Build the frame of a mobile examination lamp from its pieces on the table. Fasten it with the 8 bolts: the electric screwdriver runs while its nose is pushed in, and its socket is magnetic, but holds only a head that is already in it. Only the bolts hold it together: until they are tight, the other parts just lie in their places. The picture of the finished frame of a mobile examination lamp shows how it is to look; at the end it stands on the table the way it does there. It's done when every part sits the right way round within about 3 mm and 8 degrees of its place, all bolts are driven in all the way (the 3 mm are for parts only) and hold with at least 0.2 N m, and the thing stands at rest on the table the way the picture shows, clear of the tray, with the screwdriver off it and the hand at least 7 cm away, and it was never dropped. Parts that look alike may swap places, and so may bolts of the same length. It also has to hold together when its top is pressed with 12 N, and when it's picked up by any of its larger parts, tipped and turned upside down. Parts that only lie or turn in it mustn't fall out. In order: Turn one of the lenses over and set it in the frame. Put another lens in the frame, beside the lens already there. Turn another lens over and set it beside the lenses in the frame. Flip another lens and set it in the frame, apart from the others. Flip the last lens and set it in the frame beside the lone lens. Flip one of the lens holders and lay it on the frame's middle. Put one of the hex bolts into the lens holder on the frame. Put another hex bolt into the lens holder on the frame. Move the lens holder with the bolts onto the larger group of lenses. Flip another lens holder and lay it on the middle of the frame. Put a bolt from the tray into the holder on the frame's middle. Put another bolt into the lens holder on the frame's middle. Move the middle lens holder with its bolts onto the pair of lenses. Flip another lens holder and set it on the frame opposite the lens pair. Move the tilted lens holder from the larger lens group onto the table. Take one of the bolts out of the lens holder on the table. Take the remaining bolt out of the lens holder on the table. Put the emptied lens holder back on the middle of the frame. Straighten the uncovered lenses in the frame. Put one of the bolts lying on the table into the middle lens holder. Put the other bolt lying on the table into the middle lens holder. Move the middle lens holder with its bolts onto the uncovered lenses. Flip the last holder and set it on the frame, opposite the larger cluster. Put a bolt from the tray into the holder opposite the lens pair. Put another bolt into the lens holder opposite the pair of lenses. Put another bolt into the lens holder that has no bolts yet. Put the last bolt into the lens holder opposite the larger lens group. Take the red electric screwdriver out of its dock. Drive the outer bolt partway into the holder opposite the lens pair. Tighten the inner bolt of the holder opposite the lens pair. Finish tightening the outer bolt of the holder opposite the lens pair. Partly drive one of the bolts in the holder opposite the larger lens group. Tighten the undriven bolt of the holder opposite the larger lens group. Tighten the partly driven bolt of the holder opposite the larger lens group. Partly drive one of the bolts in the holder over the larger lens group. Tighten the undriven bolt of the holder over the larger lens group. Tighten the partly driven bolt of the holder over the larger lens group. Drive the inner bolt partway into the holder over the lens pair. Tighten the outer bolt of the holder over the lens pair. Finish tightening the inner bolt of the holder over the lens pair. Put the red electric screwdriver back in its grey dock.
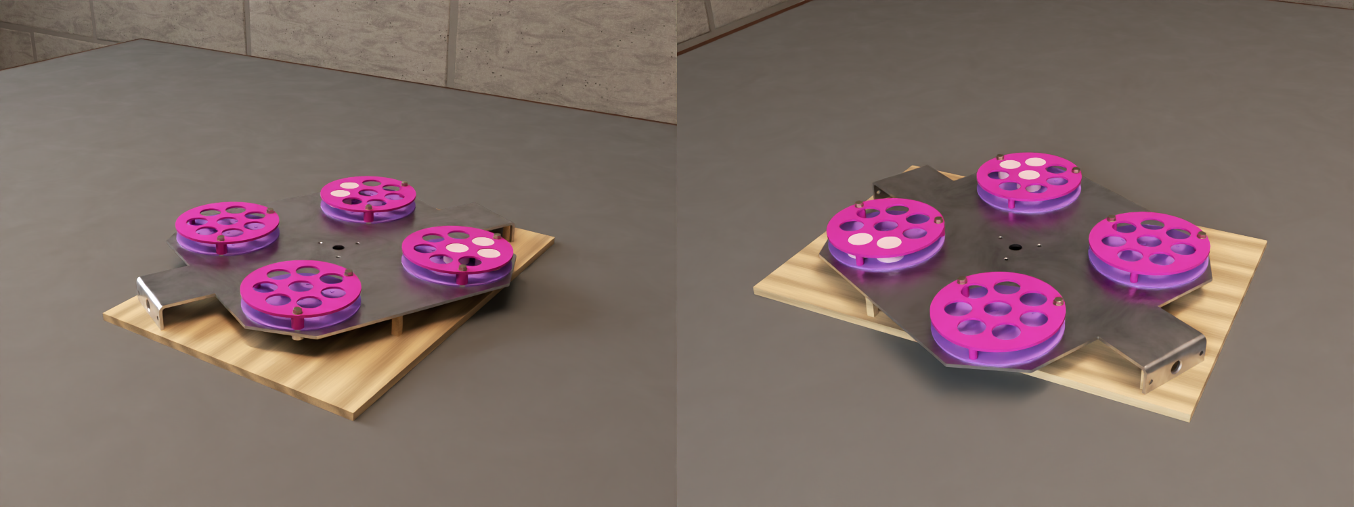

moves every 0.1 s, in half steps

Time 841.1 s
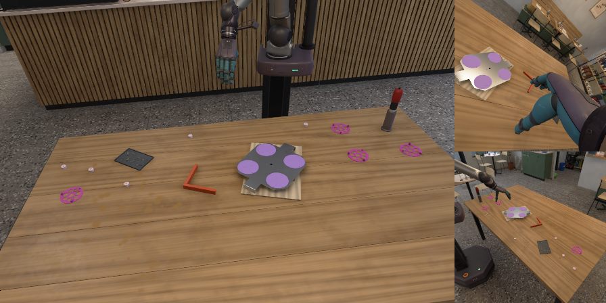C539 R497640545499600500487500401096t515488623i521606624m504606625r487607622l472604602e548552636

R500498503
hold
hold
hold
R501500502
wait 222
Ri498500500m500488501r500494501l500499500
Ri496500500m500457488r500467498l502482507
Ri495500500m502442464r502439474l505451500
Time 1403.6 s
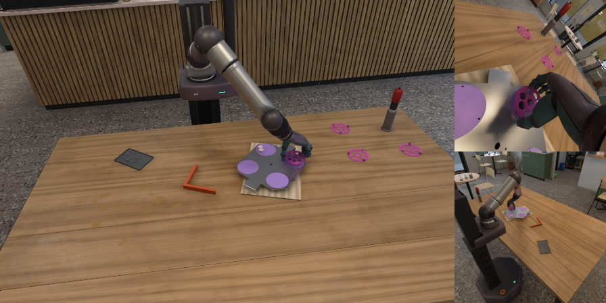C539 R559708498502600496592500539080t515500624i521594625m504596626r488591622l472590609e478596520

hold
hold
hold
hold
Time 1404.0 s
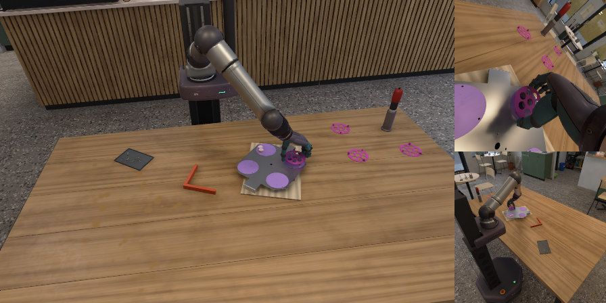C539 R559708498502600496592500539080t515500624i521594625m504596626r488591622l472590609e478596520

hold
R498504501
R498512501
R498518501e501518502
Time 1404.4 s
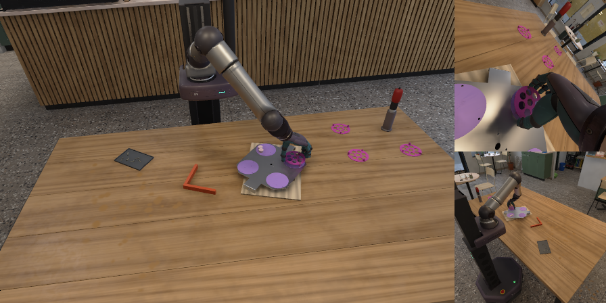C539 R559708498502600496592500539080t515500624i521594625m504596626r488591622l472590609e479596520

hold
hold
hold
hold
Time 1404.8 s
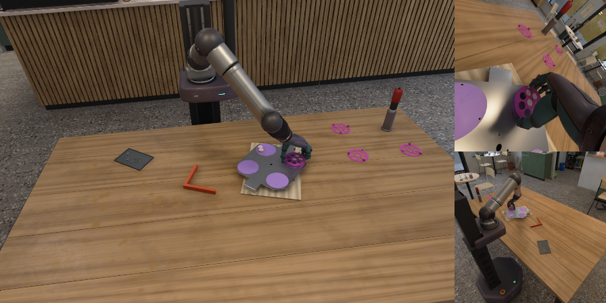C539 R559710498502600496592500539080t515500624i521594625m504596626r488591622l472590609e479598520

hold
hold
hold
hold
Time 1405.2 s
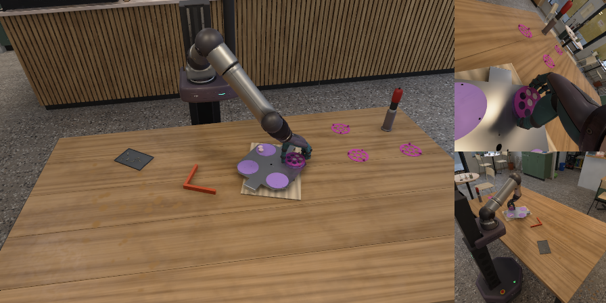C539 R559710498502600496592500539080t515500624i521594625m504596626r488591622l472590609e479598520

hold
hold
hold
hold
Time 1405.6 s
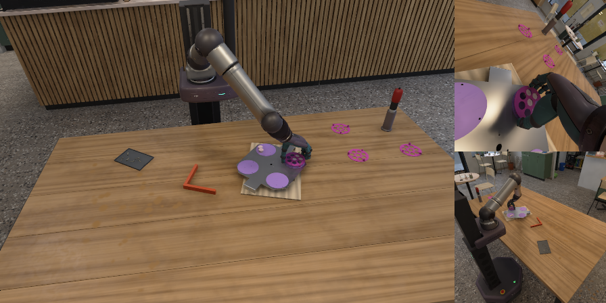C539 R559710498502600496592500539080t515500624i521594625m504596626r488591622l472590609e479598520

Rt500504500i500498500m500498500
Rt499500500i500500501m500499500
Rt500498500i500502500m500502500r500502500l500502500
Rt500496500i500504500m500504500r500505500l500504499
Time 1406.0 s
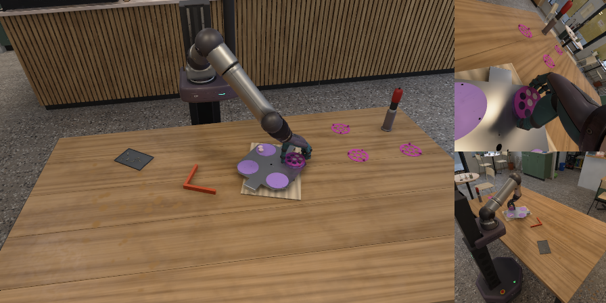C539 R559710498502600496592500539084t515497624i521596625m504597626r488592622l472592608e479598520

Rt500492500i500506500m500510500r500513500l500511495
Rm500506500l500510495
Ri500504500m500502500
hold
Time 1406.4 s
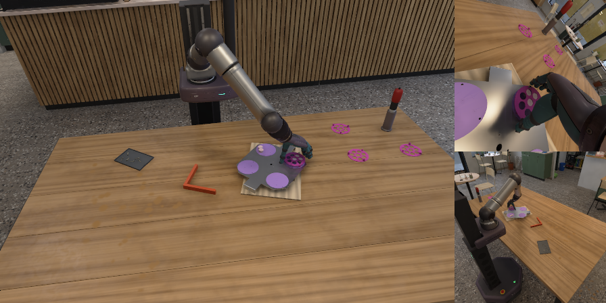C539 R559710498502600496592500539096t515490624i521603625m504604626r488604622l473599605e479598520

hold
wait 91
R497492502
R497486502
R497474502
